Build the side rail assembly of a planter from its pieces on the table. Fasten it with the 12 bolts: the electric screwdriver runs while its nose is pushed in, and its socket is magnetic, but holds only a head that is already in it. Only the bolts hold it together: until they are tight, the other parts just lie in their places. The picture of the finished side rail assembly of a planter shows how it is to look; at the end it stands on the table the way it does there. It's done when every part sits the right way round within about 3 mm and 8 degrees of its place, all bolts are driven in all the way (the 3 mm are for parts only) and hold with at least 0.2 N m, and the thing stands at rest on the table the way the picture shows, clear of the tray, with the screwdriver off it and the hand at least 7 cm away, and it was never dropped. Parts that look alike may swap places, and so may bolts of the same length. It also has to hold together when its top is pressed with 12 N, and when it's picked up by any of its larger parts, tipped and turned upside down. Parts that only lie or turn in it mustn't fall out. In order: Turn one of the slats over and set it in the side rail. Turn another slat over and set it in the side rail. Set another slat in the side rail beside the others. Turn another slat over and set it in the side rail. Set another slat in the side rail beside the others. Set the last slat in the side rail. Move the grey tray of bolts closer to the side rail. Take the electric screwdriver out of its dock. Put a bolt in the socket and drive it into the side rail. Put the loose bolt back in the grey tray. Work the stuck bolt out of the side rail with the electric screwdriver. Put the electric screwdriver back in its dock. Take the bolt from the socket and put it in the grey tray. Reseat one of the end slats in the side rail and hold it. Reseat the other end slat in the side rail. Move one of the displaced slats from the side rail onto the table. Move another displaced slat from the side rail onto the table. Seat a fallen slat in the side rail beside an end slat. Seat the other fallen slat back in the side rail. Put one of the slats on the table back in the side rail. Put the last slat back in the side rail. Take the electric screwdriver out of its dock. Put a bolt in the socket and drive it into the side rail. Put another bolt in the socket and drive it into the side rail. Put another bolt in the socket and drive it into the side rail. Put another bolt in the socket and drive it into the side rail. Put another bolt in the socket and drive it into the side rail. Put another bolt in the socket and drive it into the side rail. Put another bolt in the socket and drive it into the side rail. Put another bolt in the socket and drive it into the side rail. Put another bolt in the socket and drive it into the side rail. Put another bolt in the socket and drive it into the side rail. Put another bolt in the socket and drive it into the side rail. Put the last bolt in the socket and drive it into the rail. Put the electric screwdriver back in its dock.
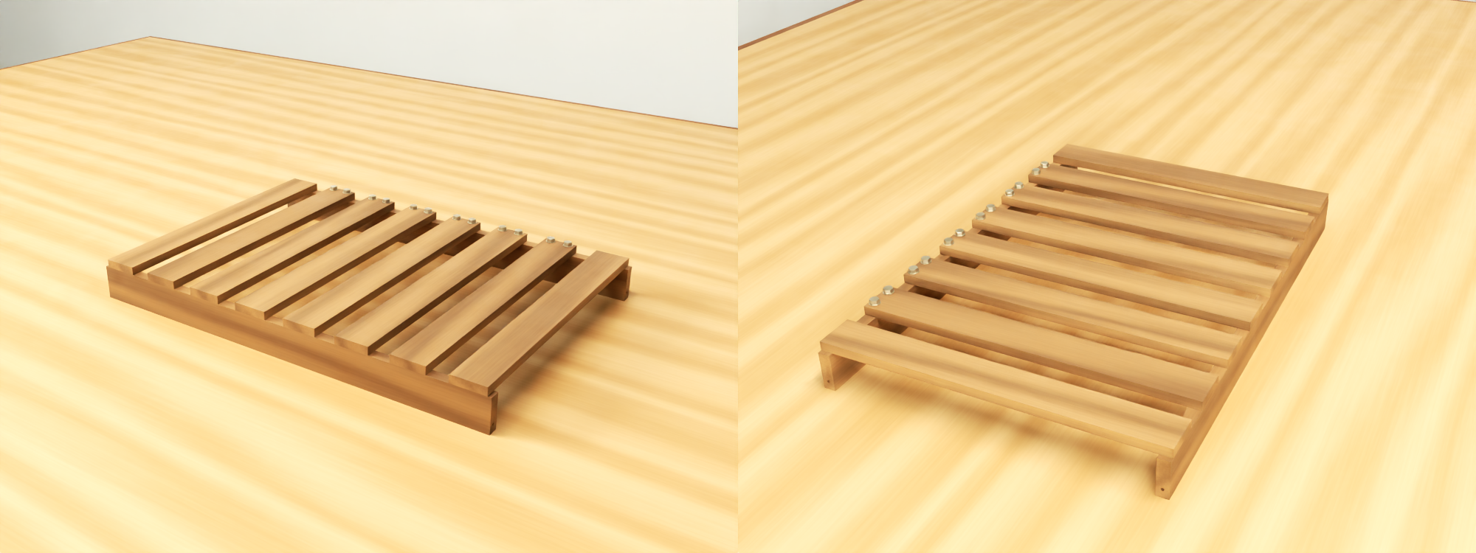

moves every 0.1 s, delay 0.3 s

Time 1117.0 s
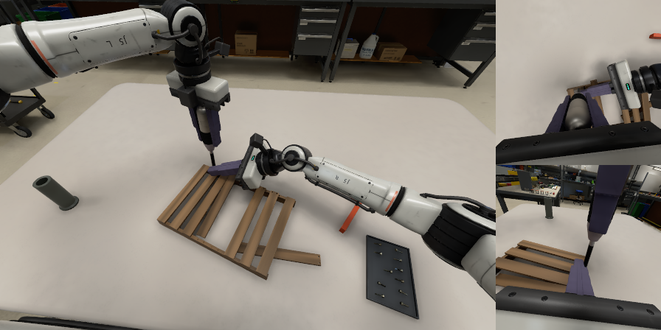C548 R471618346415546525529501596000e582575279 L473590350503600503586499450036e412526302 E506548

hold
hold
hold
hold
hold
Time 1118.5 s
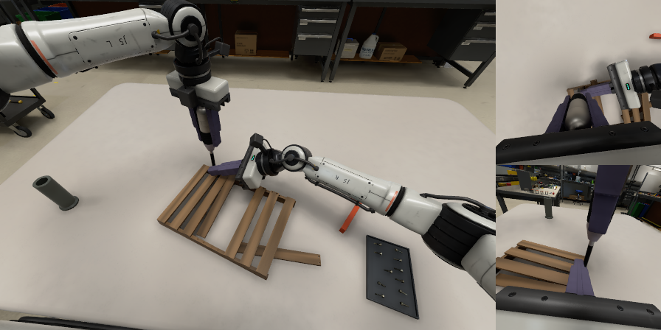C548 R471618346415546525529501596000e582575279 L473590350503600503587499450036e412526302 E506548

hold
hold
hold
L500500501501500499500
L501500501500500499500
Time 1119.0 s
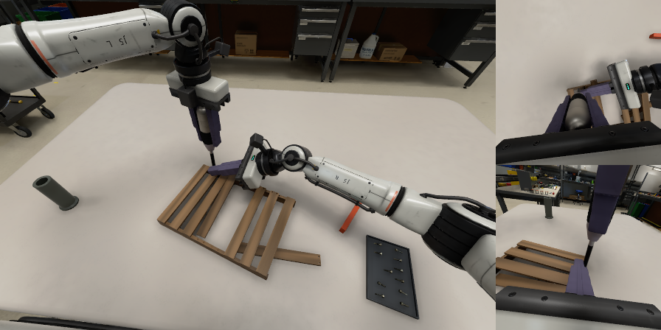C548 R471618346415546525529501596000e582575279 L473590350503600503587499450036e412526302 E506548

hold
hold
hold
hold
hold
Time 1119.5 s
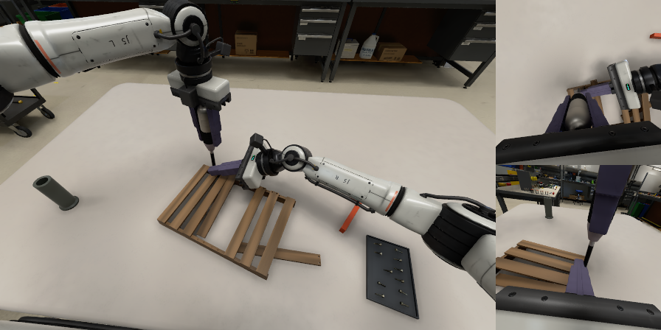C548 R471618347415546525529501596000e582575279 L473591350502600503587499450036e413526303 E506548

hold
hold
hold
hold
hold
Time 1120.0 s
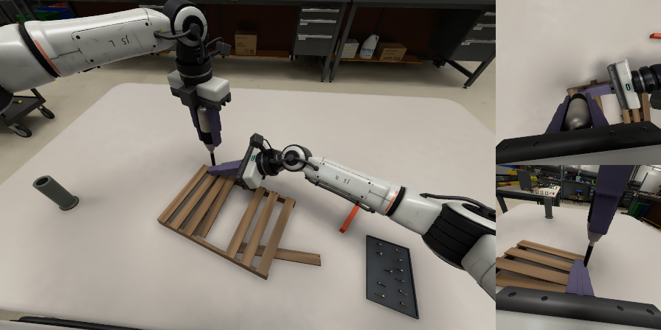C548 R471618347415546525529501596000e582575279 L473591350502600503587499450036e413526303 E506548

hold
hold
hold
hold
hold
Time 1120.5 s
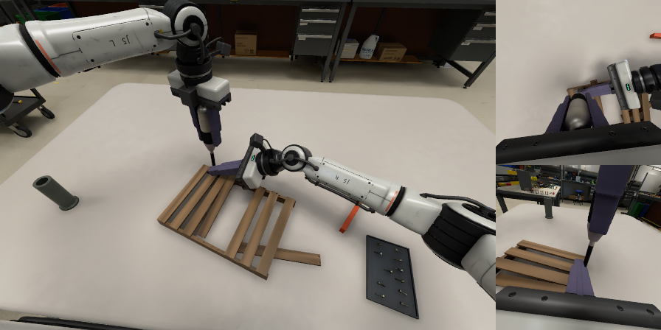C548 R471618347415546525529501596000e582575279 L473590350502600503587499450036e413526303 E506548

hold
hold
hold
hold
hold
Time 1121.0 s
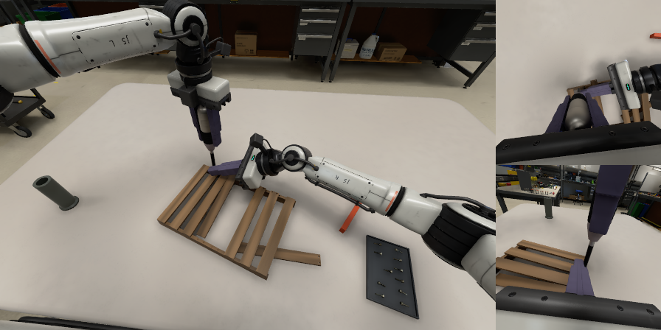C548 R471618347415546525529501596000e582575279 L474590350502600503587499450036e413526303 E506548

hold
hold
hold
hold
hold
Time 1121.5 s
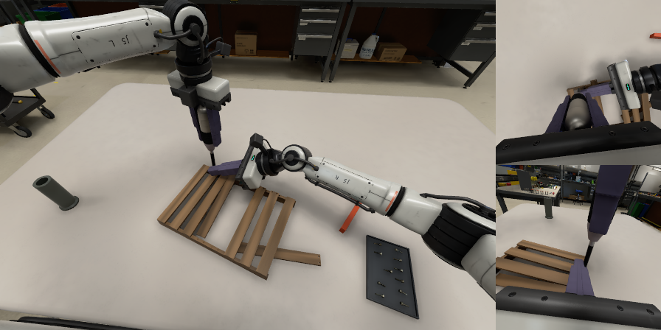C548 R471618347415546525529501596000e582575279 L473590350502600503587499450036e413526303 E506548

hold
hold
hold
hold
hold
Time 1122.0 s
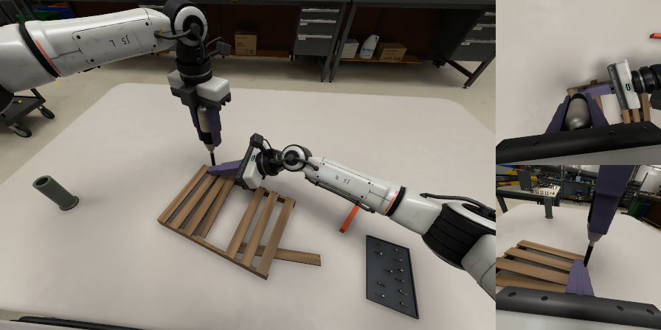C548 R471618347415546525529501596000e582575279 L473590350502600503587499450036e413526303 E506548

hold
hold
hold
hold
hold
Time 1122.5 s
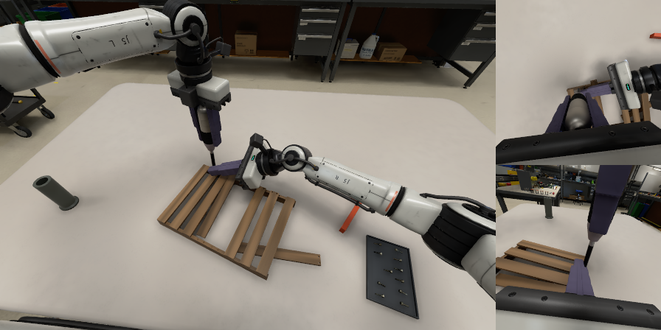C548 R471618347415546525529501596000e582575279 L473590350502600503587499450036e413526303 E506548

hold
hold
hold
hold
hold
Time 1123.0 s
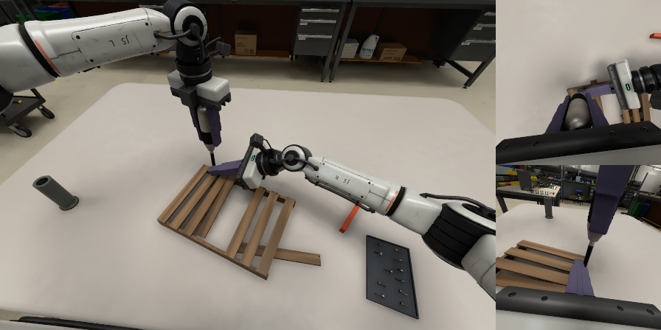C548 R471618347415546525529501596000e582575279 L473590350503600503587499450036e413526303 E506548

hold
hold
hold
hold
hold
